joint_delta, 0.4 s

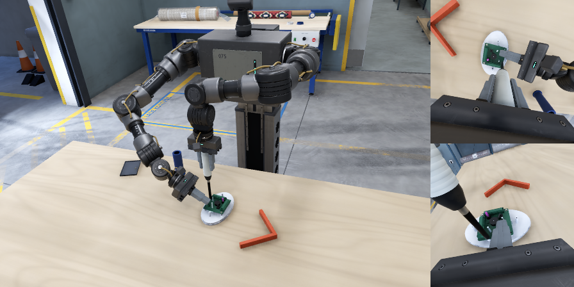R joints 67 25 -106 82 -10 20 -123, 530 22 51, 0 89 -46, 100 0 0, 0. L joints 98 3 -99 93 -82 7 0, 491 18 185, 0 0 -100, 0 -100 0, 30. Torso joints 729. Base. Camera 1323 507 865, -75 -40 -52, -43 90 -7

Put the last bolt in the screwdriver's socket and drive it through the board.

R500498498497496499501500 L571498457516548570517490 T499 B500500500
